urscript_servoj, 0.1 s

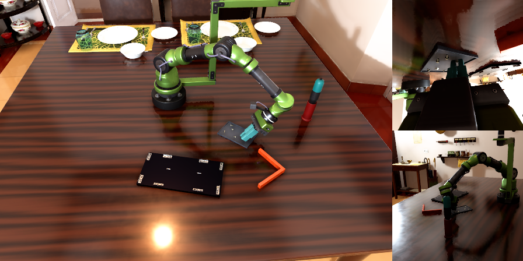R joints -55 59 2 67 -58 107 -62, 312 316 21, 4 -64 -77, 100 6 0, 6. Camera 1111 41 865, -71 6 -70, 9 100 0
servoj([-0.9614, 1.0366, 0.0402, 1.1713, -1.0189, 1.8608, -1.0799])
rq_move(239)

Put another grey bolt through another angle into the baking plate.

servoj([-0.9600, 1.0259, 0.0373, 1.1719, -1.0220, 1.8706, -1.0924])
rq_move(242)
